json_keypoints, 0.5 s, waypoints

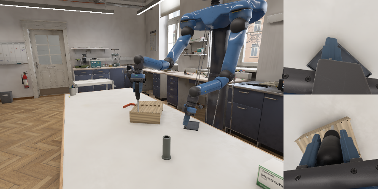R 688 -199 251, 17 9 -98, 44 -90 -1, 36. L 519 103 43, 22 -13 -97, -50 -87 0, 0. Base. Camera 1428 722 501, -63 -74 -23, -76 65 -2
{"right": {"points": [668.3, -209.5, 368.7, 676.0, -173.7, 251.0, 700.6, -224.4, 250.6]}, "left": {"points": [492.1, 118.3, 158.6, 513.6, 94.1, 42.6, 523.6, 111.4, 42.5]}, "base": [0.0, 0.0, 0.000]}

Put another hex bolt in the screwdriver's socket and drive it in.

{"right": {"points": [669.2, -209.8, 359.4, 678.1, -177.4, 241.8, 698.7, -220.6, 241.2]}, "left": {"points": [493.8, 117.7, 157.7, 514.9, 93.5, 41.6, 525.1, 111.1, 41.6]}}
